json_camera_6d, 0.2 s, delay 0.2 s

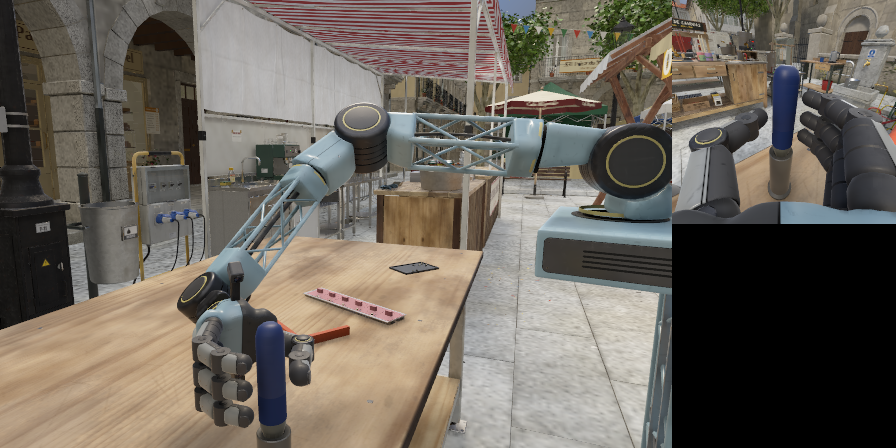R -76 174 505, 47 14 -87, -88 8 -46, 44, tips 0 -35 176, 30 32 179, 0 32 178, -30 32 178. Base. Camera 1177, 0 -99 -16
{"arm": {"position": [-0.076, 0.174, 0.505], "rotation": [-0.005, -0.986, -0.167, -0.882, 0.083, -0.464], "gripper": 0.044, "thumb": [0.000, -0.035, 0.176], "index": [0.030, 0.032, 0.179], "middle": [0.000, 0.032, 0.178], "ring": [-0.030, 0.032, 0.178]}, "base": [0.000, 0.000, 0.000]}

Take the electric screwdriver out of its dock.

{"arm": {"position": [-0.076, 0.174, 0.505], "rotation": [-0.005, -0.986, -0.167, -0.882, 0.083, -0.464], "gripper": 0.021, "thumb": [0.000, -0.025, 0.176], "index": [0.030, 0.022, 0.178], "middle": [0.000, 0.023, 0.178], "ring": [-0.030, 0.023, 0.178]}, "base": [0.000, 0.000, 0.000]}
